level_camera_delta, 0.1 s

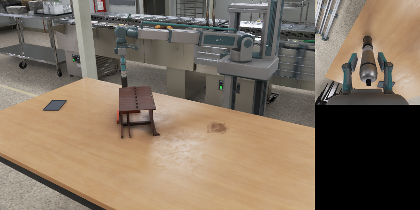R -237 590 1964, 1 100 -1, 10 -1 -100, 56. Base. Camera 763, -1 40 92, 100 3 0

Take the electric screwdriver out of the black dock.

R500501499
